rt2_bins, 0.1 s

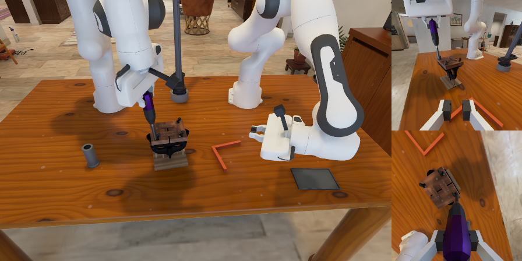R 525 -96 317, -4 7 -100, 92 -39 -6, 32. L 555 239 198, -42 -90 -8, -91 42 0, 15. Camera 1118 3 669, -78 6 -63, 7 100 1

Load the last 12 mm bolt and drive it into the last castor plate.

0 127 128 129 128 128 128 180 128 128 128 128 128 128 206
